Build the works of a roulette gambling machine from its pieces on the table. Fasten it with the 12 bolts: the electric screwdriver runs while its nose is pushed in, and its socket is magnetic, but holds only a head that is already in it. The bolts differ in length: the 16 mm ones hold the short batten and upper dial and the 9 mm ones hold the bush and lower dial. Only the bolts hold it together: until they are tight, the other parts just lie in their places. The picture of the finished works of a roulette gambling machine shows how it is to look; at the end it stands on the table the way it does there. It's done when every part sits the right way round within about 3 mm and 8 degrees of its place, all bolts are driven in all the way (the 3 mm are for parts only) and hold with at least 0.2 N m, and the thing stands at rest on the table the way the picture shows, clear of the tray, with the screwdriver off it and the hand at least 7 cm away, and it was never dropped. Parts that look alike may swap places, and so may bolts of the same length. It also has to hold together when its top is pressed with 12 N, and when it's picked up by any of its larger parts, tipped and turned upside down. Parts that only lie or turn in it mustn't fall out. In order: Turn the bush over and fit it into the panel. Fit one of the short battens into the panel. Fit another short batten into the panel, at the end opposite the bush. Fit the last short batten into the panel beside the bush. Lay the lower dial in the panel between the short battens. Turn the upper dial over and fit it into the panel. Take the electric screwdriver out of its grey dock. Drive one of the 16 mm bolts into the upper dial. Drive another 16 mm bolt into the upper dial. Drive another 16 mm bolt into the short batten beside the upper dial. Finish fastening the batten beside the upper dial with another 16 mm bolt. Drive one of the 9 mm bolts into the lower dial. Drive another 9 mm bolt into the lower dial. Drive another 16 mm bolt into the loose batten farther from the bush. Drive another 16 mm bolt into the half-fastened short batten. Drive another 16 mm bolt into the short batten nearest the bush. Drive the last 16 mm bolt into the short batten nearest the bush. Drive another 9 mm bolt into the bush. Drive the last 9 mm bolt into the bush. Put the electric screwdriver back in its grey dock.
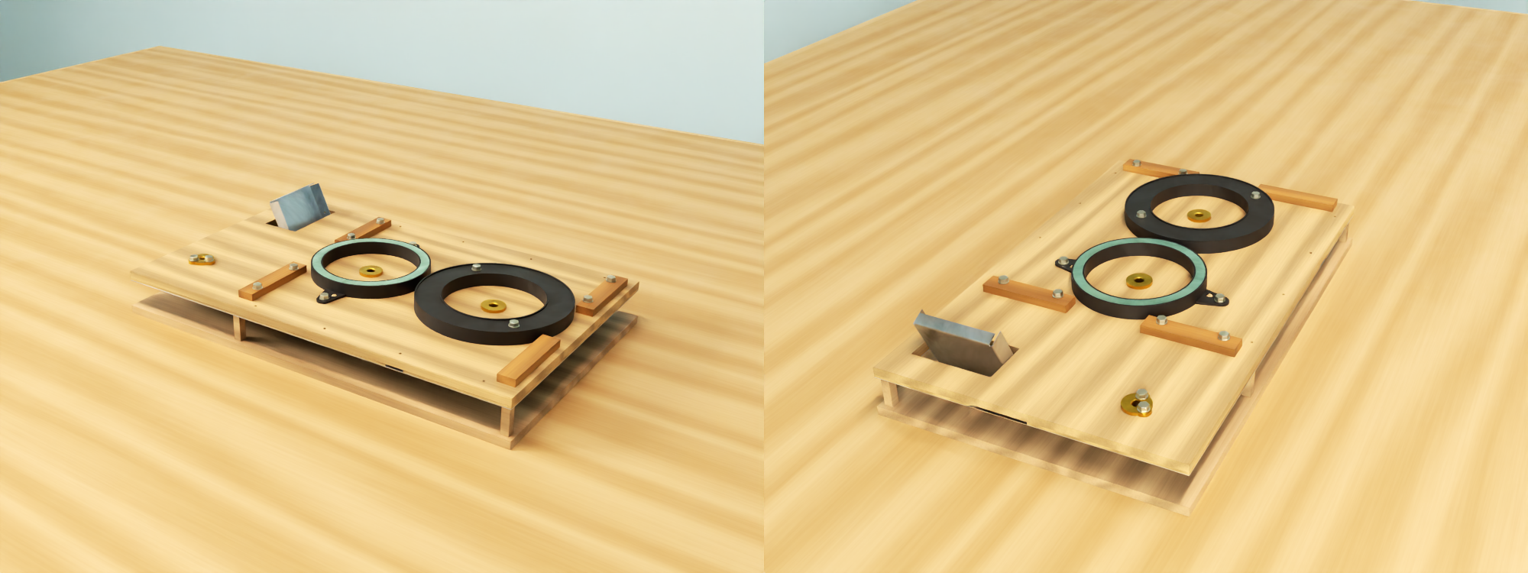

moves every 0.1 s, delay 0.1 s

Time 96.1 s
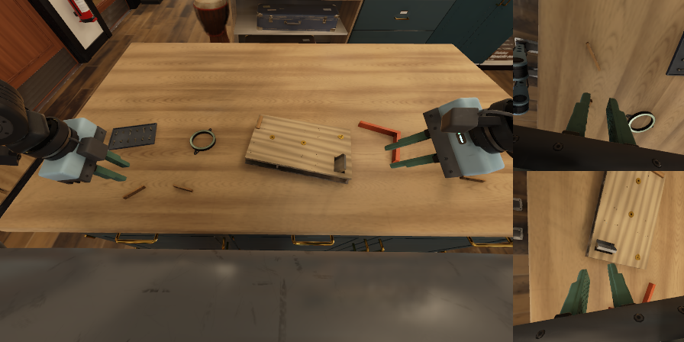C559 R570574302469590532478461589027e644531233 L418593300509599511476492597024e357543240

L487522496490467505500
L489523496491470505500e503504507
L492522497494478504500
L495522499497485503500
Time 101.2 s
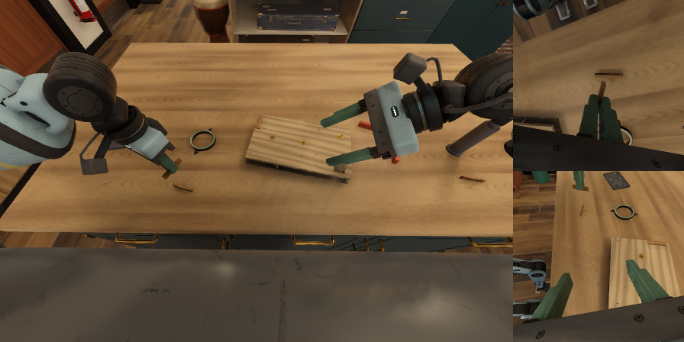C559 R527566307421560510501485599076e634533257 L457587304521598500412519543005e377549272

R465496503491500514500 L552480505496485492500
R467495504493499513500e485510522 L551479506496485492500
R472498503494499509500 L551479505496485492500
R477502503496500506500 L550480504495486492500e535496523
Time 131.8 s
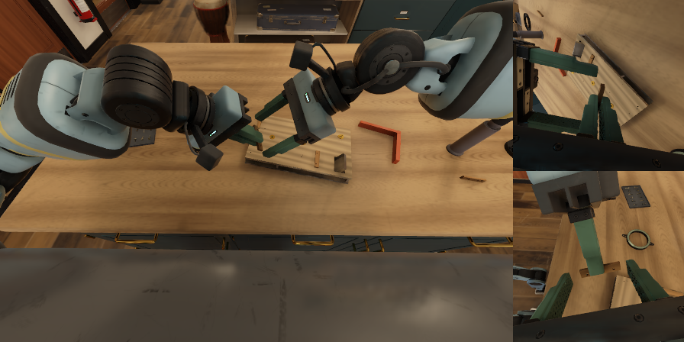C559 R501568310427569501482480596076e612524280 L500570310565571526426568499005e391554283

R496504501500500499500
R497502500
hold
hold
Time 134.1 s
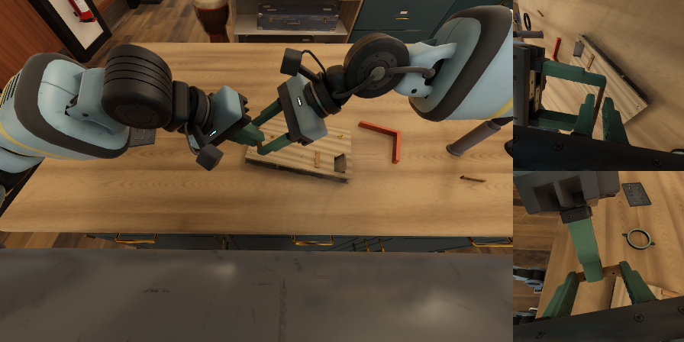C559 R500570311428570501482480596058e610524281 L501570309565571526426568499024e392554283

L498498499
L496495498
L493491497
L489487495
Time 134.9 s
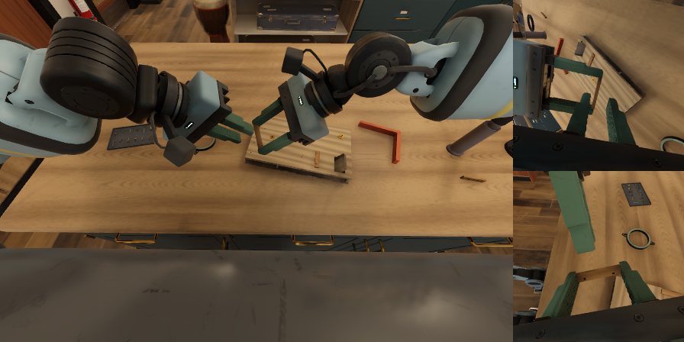C559 R501569311429571501482481596058e611523281 L489560305565572527426567499024e383548278

R501511514494508486500 L463497495500498505500e474488477
R497523523492511478500 L458506498500498507500
R493533529491514472500 L454511499499498508500
R490538533492517469500e428481525 L451513499499497509500
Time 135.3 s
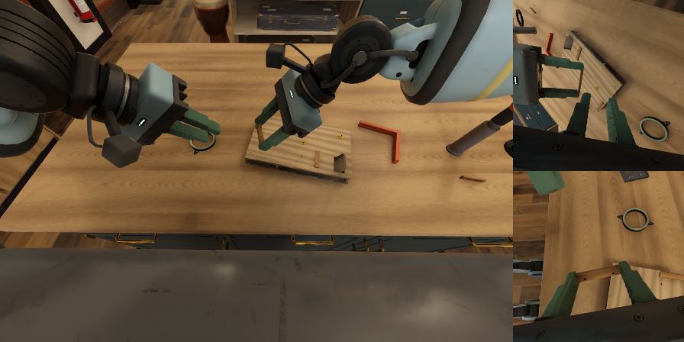C559 R500581322449586501492494599058e594521292 L473566308558577528420561498024e369549271

R489538532494518470500 L450515499500497509500
R489535528496517473500 L449516500500497509500
R492533521498514478500 L450517500499497509500
R496527515499509485500 L452516501499497509500
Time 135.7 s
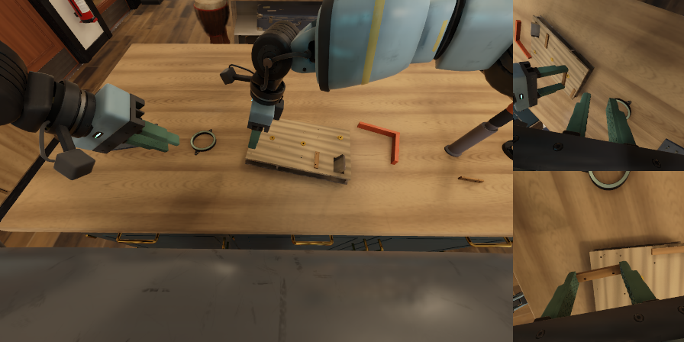C559 R497597337489599500516502599058e566521301 L453572309546584530413550493024e362546255

R499523509500505492500 L456515500499497509500
R500520503 L462512501500498508500
R499516500 L470509501500498506500
R500511500500500500500 L479506500500498504500
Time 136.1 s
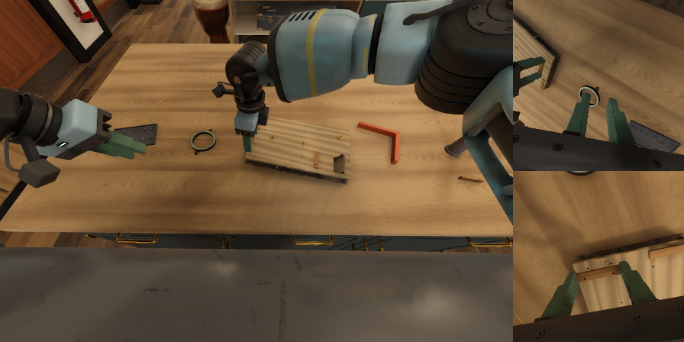C559 R497607340500600500523500597058e559526302 L435578310534589531408539490024e357543243

R500505500 L489503500
L496501500
hold
hold
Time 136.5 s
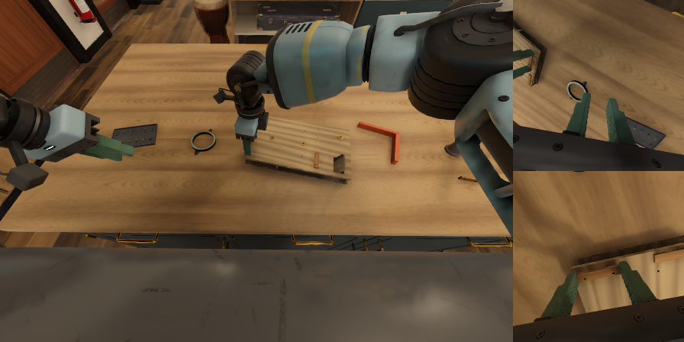C559 R497609340500600500523500597058e559527302 L430580309532590531408537489024e357543241

L500500500
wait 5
R500501500
hold
R500500500
hold
hold
hold
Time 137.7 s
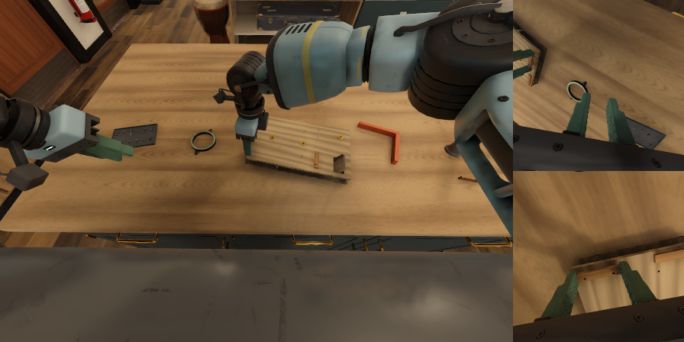C559 R496609340500600500523500597058e559527302 L430580309532590532408537489024e357543240

R500501500
R500502500
R501503500
R501504500
R501504500
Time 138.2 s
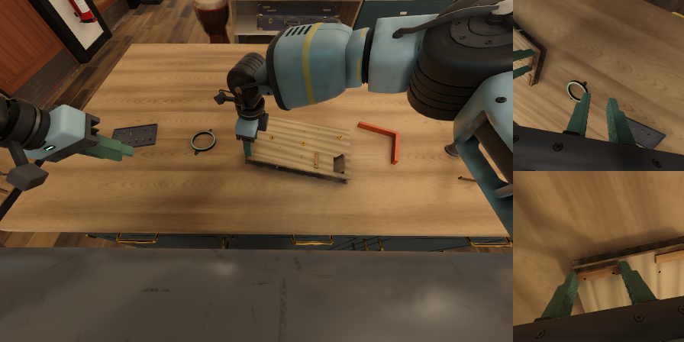C559 R497610340499600500523500597058e559527302 L430580309532590532408537489024e357543240

R501503501
hold
hold
R500500500500500499500
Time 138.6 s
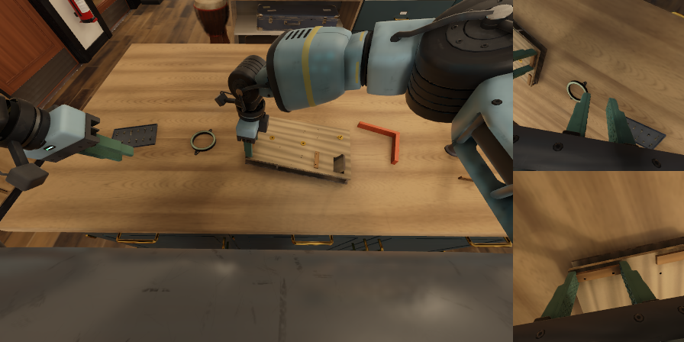C559 R497611340499600500523500597058e559528302 L430580309532590532408537489024e357543241

hold
hold
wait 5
R500501500
R500502500499501500500
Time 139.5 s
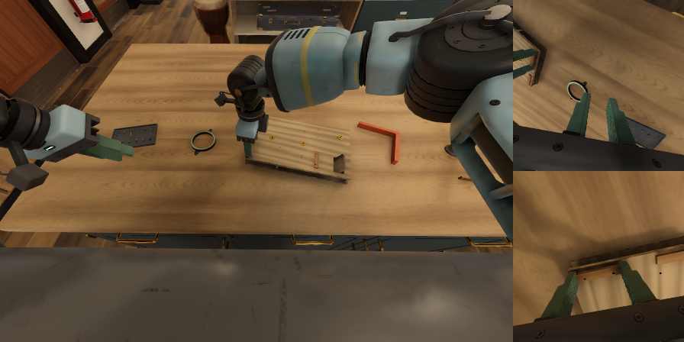C559 R497611340500600500523500597058e558528302 L430580309532590532408537489024e357543240

R501503499
R501503499
hold
R501502499499500500500
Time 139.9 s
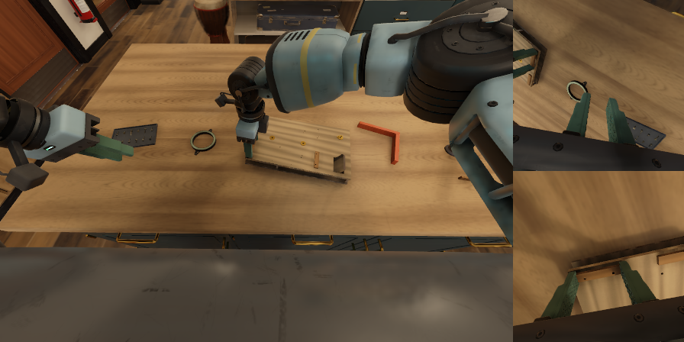C559 R497612340500600500524500597058e558529302 L430580309532589532408537489024e357543241

hold
hold
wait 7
R501502499500500499514
R501502499500500499512
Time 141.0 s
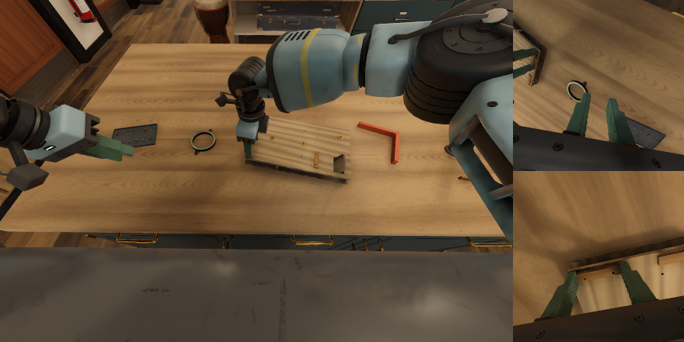C559 R497612340500600500524500597059e558529302 L430580309532590532408537489024e357543241

R501502500499500500500
hold
hold
hold
hold
R500501500
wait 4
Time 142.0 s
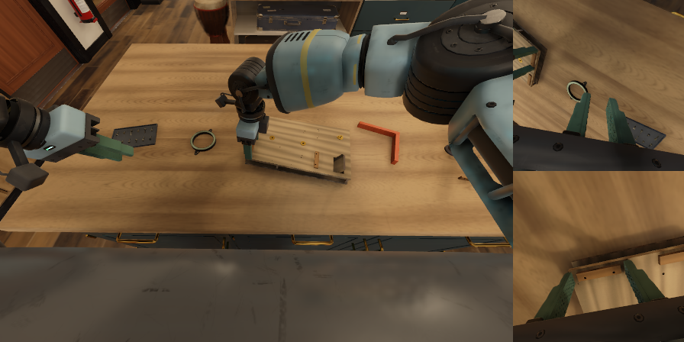C559 R497612340500600499524501597070e558529303 L430580309532589532408537489024e357543241

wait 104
R500498500
R500494500
R502486500
R505480498501500500500
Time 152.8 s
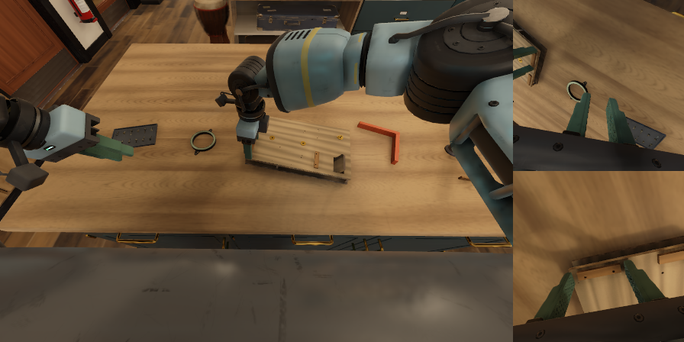C559 R497610339500600499524501597070e559527302 L430580309532590531408537489024e357543240

R512478495502500502500
R520479491503500503500
R530482487504500504500
R538484483504500505500
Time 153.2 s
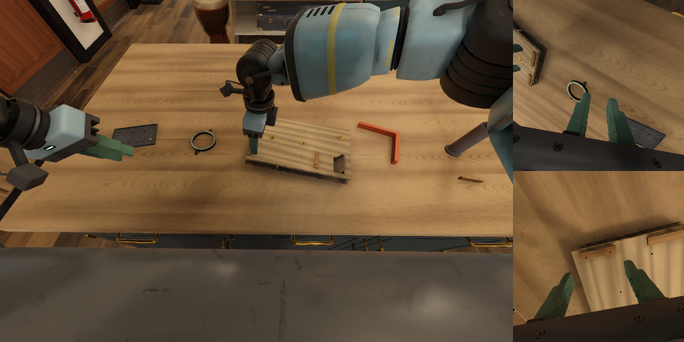C559 R504601337497600503524498597070e573518300 L430580309532589532408537489024e357543240

R542486482505500505500e553479483
R542487482505500505500
R542486483505500505500
R543486484505501506500
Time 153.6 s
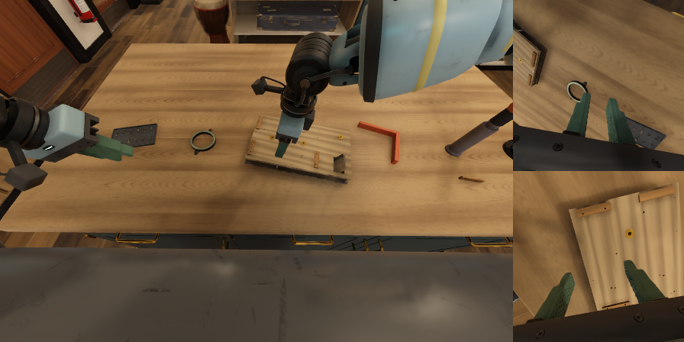C560 R521593327489599511523492597070e596510290 L429579306531589532408537487024e357542237

R543487482505500506500e557504468
R544487482505500505500
R542487483506500505500e553515459
R541486484506500505500e550522456
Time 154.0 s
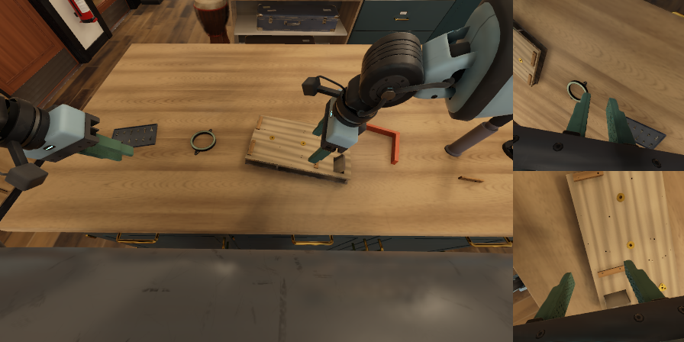C559 R542588321480596520526486596070e621514275 L430580309532589532408537489024e357543240

R543486484505500505500
R544487483505500505500
R541490482505500505500e534529445
R535490485504500504500
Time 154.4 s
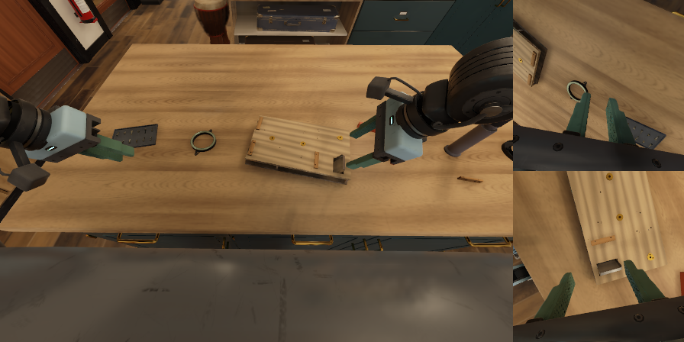C559 R560583314472592528527479594070e640526251 L430580310532589531408537489024e357542240

R526494490502500502500
R515496494502500502500
R506497497
R502499499
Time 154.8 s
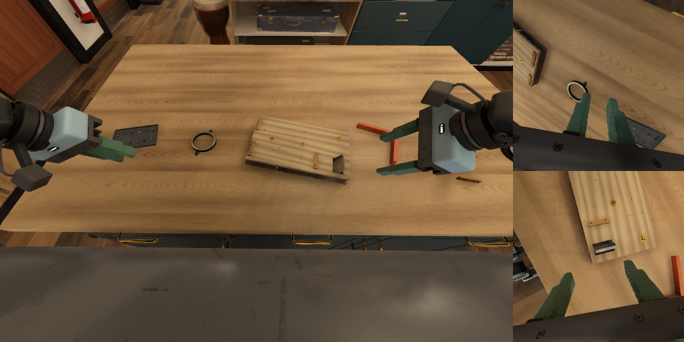C559 R570581310468589532528476593070e644532240 L430581310532589531408537489024e357543241

hold
hold
hold
B500499500
B500496500
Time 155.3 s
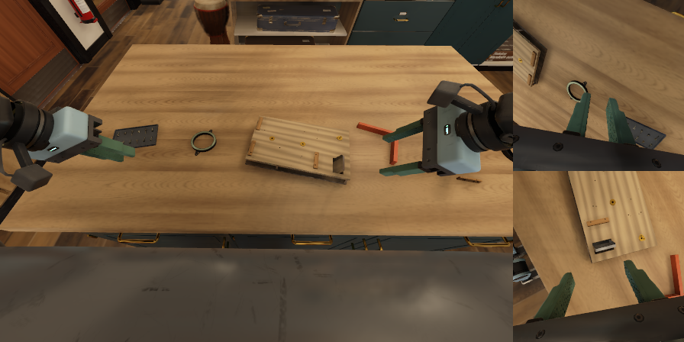C559 R571581310469589532528476593070e645532240 L430581310532589532408537489024e357543241

B501493500
B501489500
B501486500
B502483500
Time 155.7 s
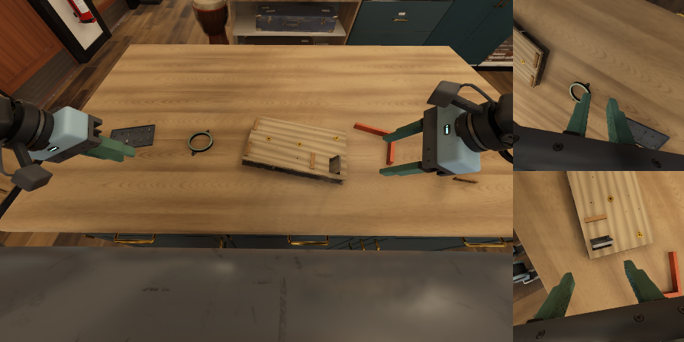C559 R567580309468589532527476593070e642532240 L427581307531589532408537487024e355543237

B502481500
B502478500
B502475500
B503473500
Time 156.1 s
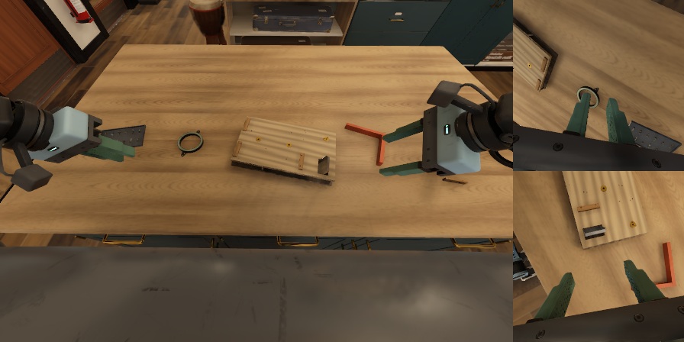C560 R574581304469589533530476593070e646532233 L433581307532589531407537491024e359543240

B503471500
B503469501
B503467501
B504465500
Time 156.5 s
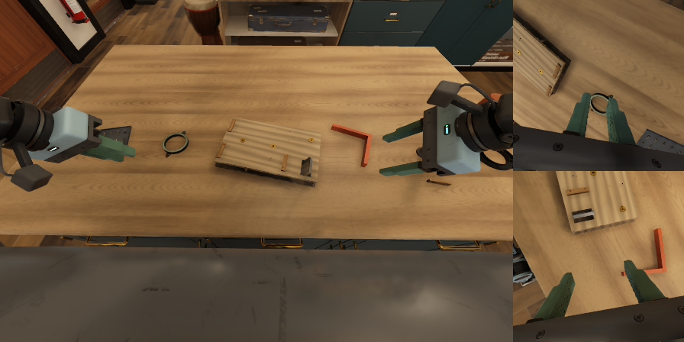C559 R575580307469589532528476593070e647532237 L435581308532589531408537489024e359543239

B504463500
B503463500
B503462500
B504462500
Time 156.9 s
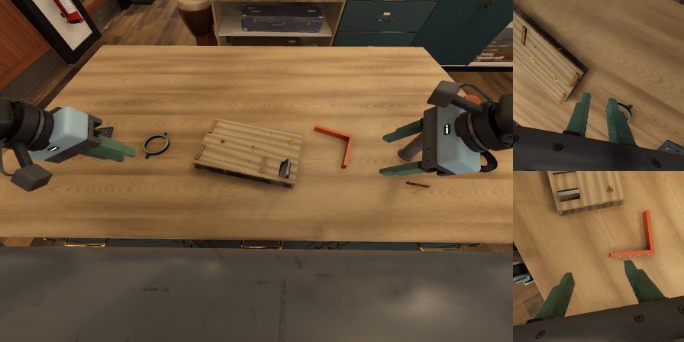C559 R577579312469589532528476593070e651530242 L436579312532589531408537489024e363541243

B504461500
B504461500
B504462500
B504463501
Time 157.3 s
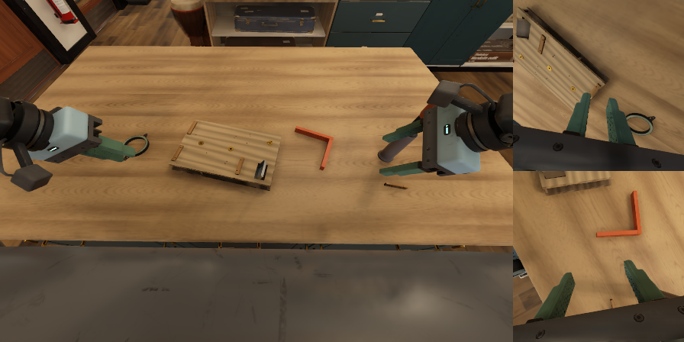C559 R572585310469589532528476593070e646536240 L432585311532590531408537489024e358547242

B503463501
B503464500
B503465500
B503467500
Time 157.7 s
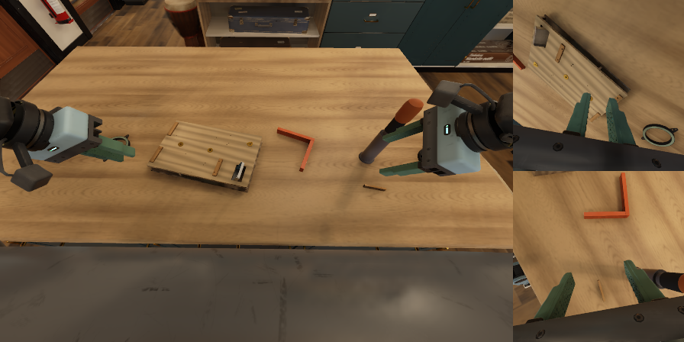C559 R573575308468589532528476593070e647526238 L433575307531590532408537489024e360537238

B503469500
B503471500
B503473500
B503476500
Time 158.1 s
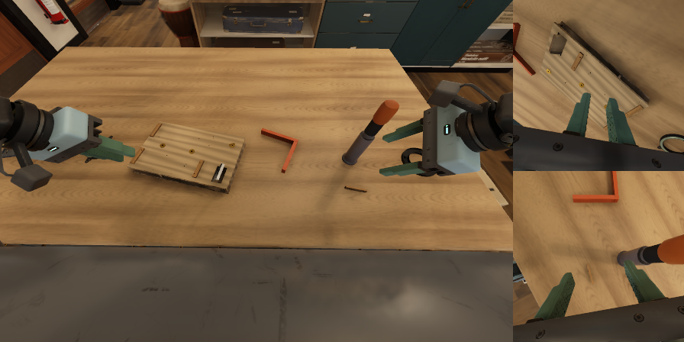C560 R571581307468589532527476593070e645533238 L431581306531590532408537488024e357544237

B502479500
B502481500
B501484500
B501487500
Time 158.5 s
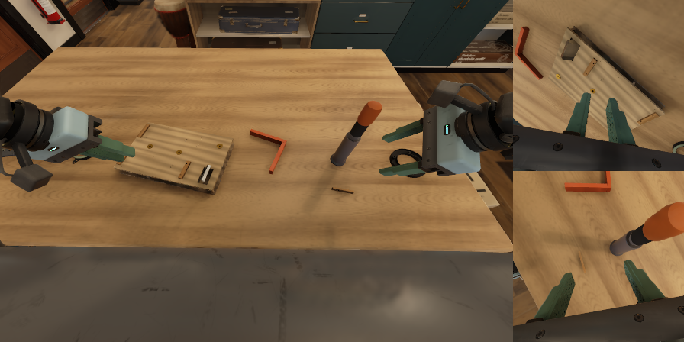C559 R572580307468589532528477593070e645531237 L432580306531590531408536489024e357542237

B501490500
B501493500
hold
hold
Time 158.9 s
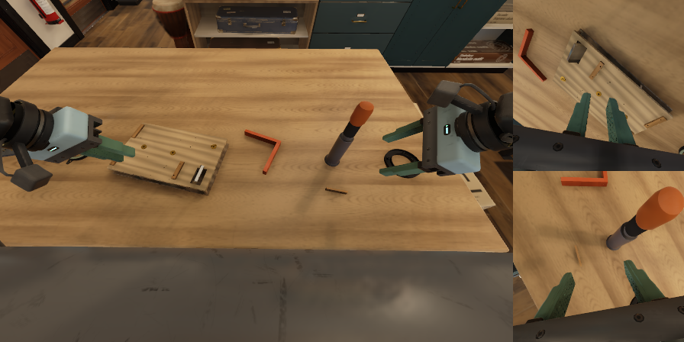C559 R570581308468589532528477593070e644532238 L430581308532590531408536489024e356543239

hold
hold
hold
hold
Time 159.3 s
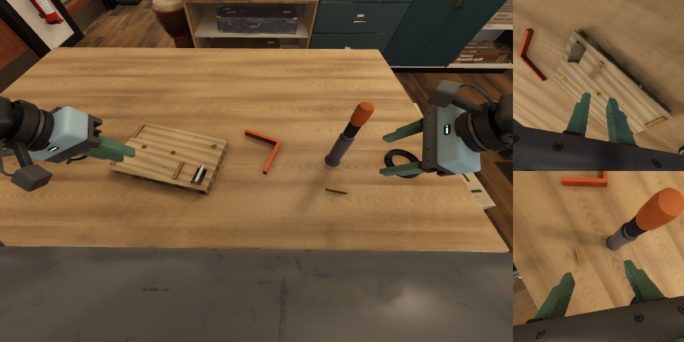C559 R570580308469589532528476593070e644532238 L430581308532590531408537489024e356543239

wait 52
R499503500499500499500
R497508499497500497460
R492517497494500494460
R488526496491499491463
